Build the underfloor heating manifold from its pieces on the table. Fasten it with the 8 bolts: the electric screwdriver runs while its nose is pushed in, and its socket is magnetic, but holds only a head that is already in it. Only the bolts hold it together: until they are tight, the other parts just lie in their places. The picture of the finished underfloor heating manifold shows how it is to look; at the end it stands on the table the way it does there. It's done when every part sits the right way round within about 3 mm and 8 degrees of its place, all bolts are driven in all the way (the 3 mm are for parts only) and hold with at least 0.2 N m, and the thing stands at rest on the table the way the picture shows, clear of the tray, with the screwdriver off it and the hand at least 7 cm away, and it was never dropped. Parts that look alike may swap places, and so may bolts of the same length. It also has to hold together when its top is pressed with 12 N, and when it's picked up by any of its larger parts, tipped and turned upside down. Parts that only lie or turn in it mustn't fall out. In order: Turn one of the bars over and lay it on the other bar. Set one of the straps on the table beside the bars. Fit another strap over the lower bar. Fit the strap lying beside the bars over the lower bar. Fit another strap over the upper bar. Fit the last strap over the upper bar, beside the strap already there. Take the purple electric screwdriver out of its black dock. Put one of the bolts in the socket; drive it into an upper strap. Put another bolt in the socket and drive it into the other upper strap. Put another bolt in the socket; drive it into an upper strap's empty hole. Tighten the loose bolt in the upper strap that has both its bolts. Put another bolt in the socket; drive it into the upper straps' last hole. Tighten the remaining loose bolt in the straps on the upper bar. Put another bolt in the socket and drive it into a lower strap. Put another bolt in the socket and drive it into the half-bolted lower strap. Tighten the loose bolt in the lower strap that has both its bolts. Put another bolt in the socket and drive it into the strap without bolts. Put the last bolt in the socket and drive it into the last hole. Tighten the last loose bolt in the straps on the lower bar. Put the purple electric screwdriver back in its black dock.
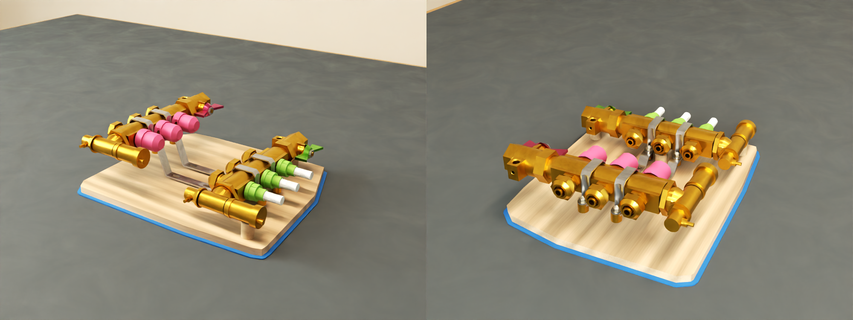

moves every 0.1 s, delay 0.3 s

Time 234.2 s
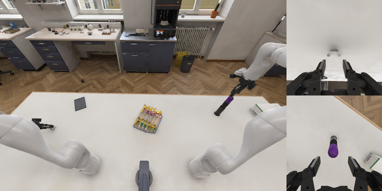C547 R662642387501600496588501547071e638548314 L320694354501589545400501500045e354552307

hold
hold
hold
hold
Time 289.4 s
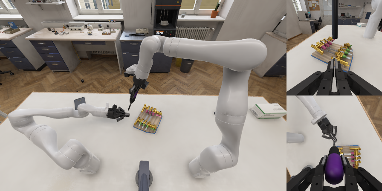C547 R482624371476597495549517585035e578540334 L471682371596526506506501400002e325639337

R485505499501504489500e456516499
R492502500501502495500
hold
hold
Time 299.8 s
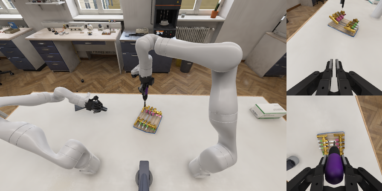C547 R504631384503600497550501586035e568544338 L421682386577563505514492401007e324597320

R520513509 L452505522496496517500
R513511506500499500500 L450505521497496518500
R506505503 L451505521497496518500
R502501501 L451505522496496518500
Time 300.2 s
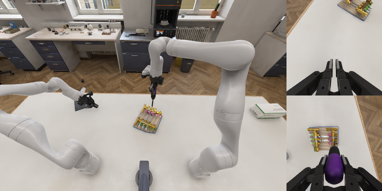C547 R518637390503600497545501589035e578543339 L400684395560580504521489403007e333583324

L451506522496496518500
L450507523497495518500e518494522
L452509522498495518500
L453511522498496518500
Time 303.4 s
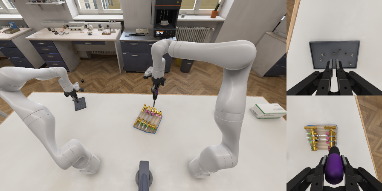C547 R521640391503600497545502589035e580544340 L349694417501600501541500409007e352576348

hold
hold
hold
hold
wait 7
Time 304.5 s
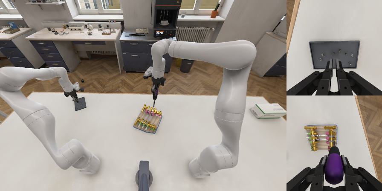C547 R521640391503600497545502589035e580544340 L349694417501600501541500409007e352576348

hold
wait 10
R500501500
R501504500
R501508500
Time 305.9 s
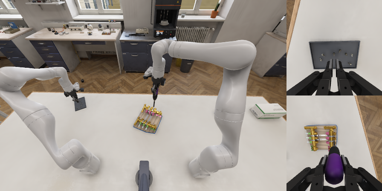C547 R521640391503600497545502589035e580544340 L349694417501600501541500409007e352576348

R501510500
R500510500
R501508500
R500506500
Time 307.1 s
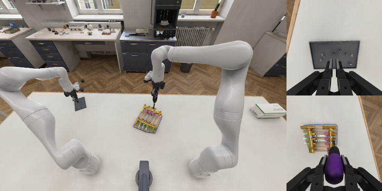C547 R521648391503600497545502589035e580545342 L349694417501600501541500409007e352576348

hold
hold
hold
hold
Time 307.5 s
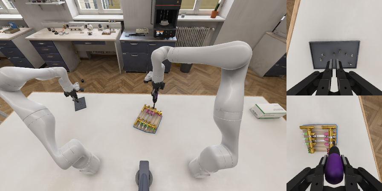C547 R521649391503600497545502589035e580545343 L349694417501600501541500409007e352576348

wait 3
R501500500
hold
R501501501
R500502501
hold
R500500500
hold
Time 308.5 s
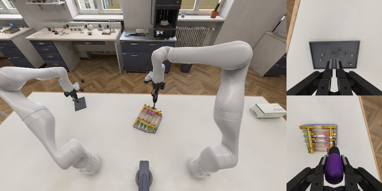C547 R521650391503600497545502589035e580545343 L349694417501600501541500409007e352576348

hold
hold
hold
hold
hold
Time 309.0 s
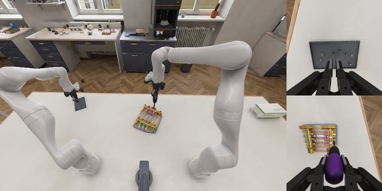C547 R521650392503600497545502589035e580546343 L349694417501600501541500409007e352576348

R500501500
R500502500
R500503499
R501504499
R501504499
hold
R500504499
hold
R500504499
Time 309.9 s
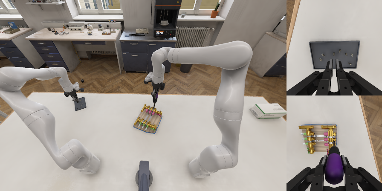C547 R522650391503600497545501589035e580545343 L349694417501600501541500409007e352576348

hold
hold
hold
hold
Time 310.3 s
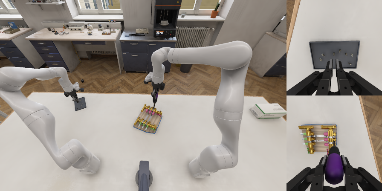C547 R521651391503600497545501589035e580545343 L349694417501600501541500409007e352576348

R501504500
hold
hold
R501504499
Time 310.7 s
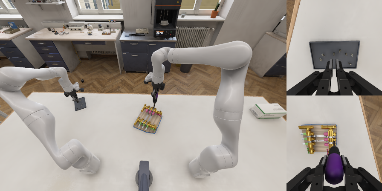C547 R521651391503600497545501589035e580545343 L349694417501600501541500409007e352576348

hold
hold
R500502500
R500500500
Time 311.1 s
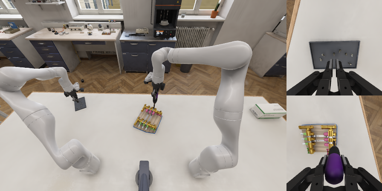C547 R522651391503600497545502589035e580546343 L349694417501600501541500409007e352576348

R500499500
R500499500
hold
hold
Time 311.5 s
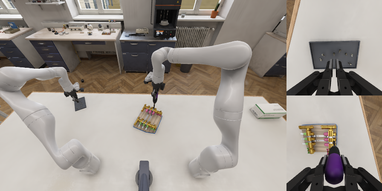C547 R521651392503600497545502589035e580546343 L349694417501600501541500409007e352576348

hold
hold
hold
hold
R500499500
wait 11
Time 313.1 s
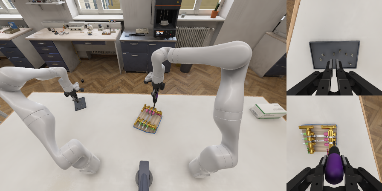C547 R521651391503600497545502589035e580546343 L349694417501600501541500409007e352576348

hold
hold
hold
hold
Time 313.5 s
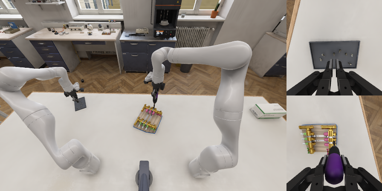C547 R521651391503600497545502589035e580546343 L349694417501600501541500409007e352576348

hold
hold
hold
hold
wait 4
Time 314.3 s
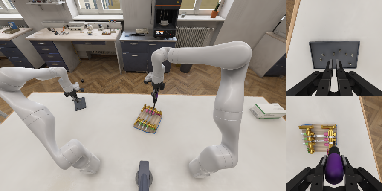C547 R521651391503600497545502589035e580546343 L349694417501600501541500409007e352576348

hold
hold
hold
hold
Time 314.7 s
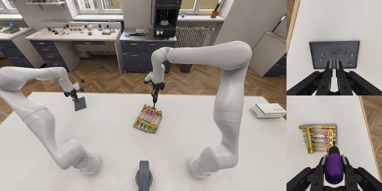C547 R521651391503600497545502589035e580546343 L349694417501600501541500409007e352576348

hold
hold
hold
hold
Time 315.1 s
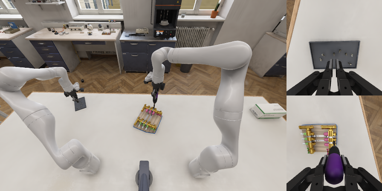C547 R521651391503600497545502589035e580546343 L349694417501600501541500409007e352576348

hold
hold
hold
hold
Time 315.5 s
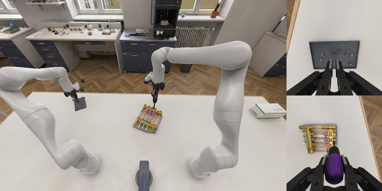C547 R521651391503600497545502589035e580546343 L349694417501600501541500409007e352576348

hold
hold
hold
hold
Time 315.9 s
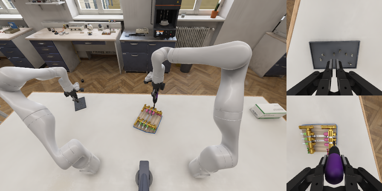C547 R521651391503600497545502589035e580546343 L349694417501600501541500409007e352576348

hold
hold
hold
hold
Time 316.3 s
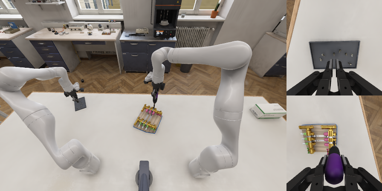C547 R521651391503600497545502589035e580546343 L349694417501600501541500409007e352576348

hold
hold
hold
hold
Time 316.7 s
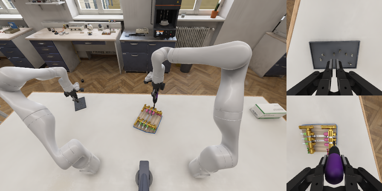C547 R521651391503600497545502589035e580546343 L349694417501600501541500409007e352576348

hold
hold
hold
hold
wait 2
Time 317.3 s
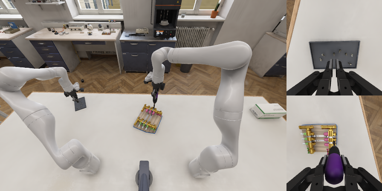C547 R521651391503600497545502589035e580546343 L349694417501600501541500409007e352576348

hold
hold
hold
hold
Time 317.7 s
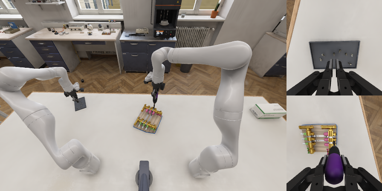C547 R521651391503600497545502589035e580546343 L349694417501600501541500409007e352576348

hold
hold
hold
hold
hold
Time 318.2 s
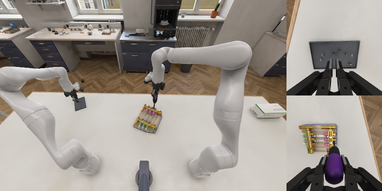C547 R521651391503600497545502589035e580546343 L349694417501600501541500409007e352576348

hold
hold
hold
hold
hold
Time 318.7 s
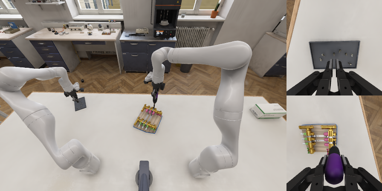C547 R521651391503600497545502589035e580546343 L349694417501600501541500409007e352576348

hold
hold
hold
hold
hold
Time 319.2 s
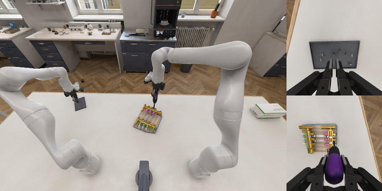C547 R521651391503600497545502589035e580546343 L349694417501600501541500409007e352576348

hold
hold
hold
hold
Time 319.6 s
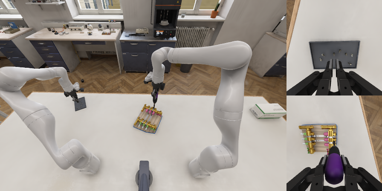C547 R521651391503600497545502589035e580546343 L349694417501600501541500409007e352576348

hold
hold
hold
hold
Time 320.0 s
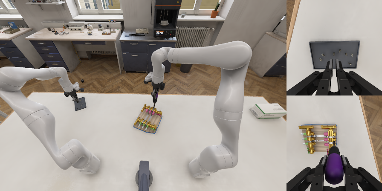C547 R521651391503600497545502589035e580546343 L349694417501600501541500409007e352576348

hold
hold
hold
L500501500
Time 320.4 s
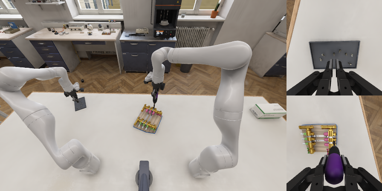C547 R521651391503600497545502589035e580546343 L349694417501600501541500409007e352576348

R500498500 L500503500
R500495500 L500506499
R500492500 L500509500500499500500
R500487500 L499510500
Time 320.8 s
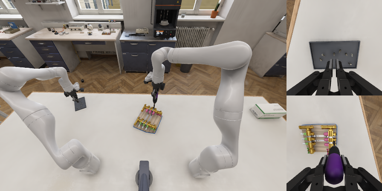C547 R521651391503600497545502589035e580546343 L349694417501600501541501409007e352576348

R500486500 L500510501500499500500
R500486500 L500509500
R500486500 L501507501
R500488500 L500504500
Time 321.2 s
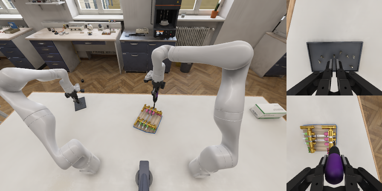C547 R522647391503600497545501589035e580545342 L348698417501600501542500409007e352578349

R500492500 L500502501
R500495500 L499502500
hold
hold
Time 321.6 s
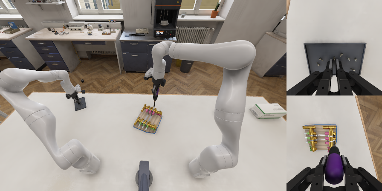C547 R522642391503600497545502589035e580544340 L349701418501600501543500410007e351579350

hold
L500500500500500500495
hold
hold
hold
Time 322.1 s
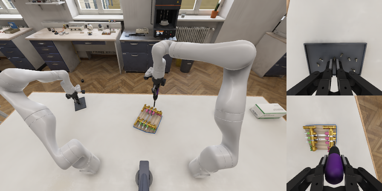C547 R521641392503600497545502589035e580544340 L348701418501600501543500410007e351579350

hold
hold
hold
hold
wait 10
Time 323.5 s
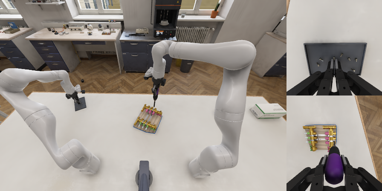C547 R522641392503600497545502589035e580544340 L348701418501600501543500410002e351579350

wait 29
R498497499 L500499500
R495493498 L500496500
R489489495 L503490499
R482485491500499500500 L508483497500501498500
R474483488 L518480493501502494500e495491485
R468481485 L527478488501502490500
R462484483500499500500 L536480484501503487500
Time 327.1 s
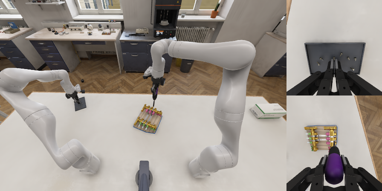C547 R519639391503600497545502589035e579544340 L349699417501600501543500410002e352578350

R459487482 L544483482501505485500
R458490482 L548489479501505484500
R459491483500499500500 L548490480502505483500
R459493483 L547492480502505482500
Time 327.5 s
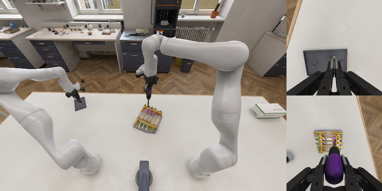C547 R506632385503600497544502590035e571544339 L360690413513599502539497408002e349573342

R459494482 L547494480503505482500e478515480
R461495482500499500500 L547495481503504483500
R467497486 L547496480503504483500
R477499491 L547497480503504483500
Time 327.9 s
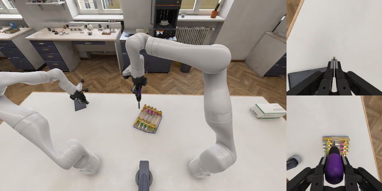C547 R488628377503600497543502590035e559547340 L380686404536593503531491405001e344573333

R486500494 L547497480504504483500
R492500497 L547496482504503483500
L547497481504503484500
L547498481504503484500
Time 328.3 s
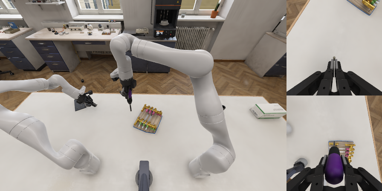C547 R474627371504600497542501591035e548551340 L400684395557582504522489403001e336580327

L547498481505503484500
L547498482505503484500
R500499500 L548499482505502485500
L549499483505502485500
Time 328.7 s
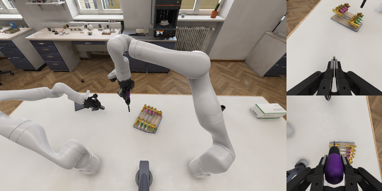C547 R472628370503600497542502591035e546552340 L420683387575566505515490402001e328592323

L549499483505502486500
L548500484504502487500
L548502485504501487500
L544503487503501489500
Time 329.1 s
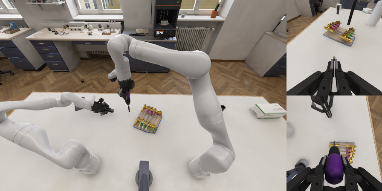C547 R472628370503600497542502591035e547552340 L441682380588547505509495401001e322611323

L540504489503501491500
L531503493502500494500
L521502495501500497500
L511501499
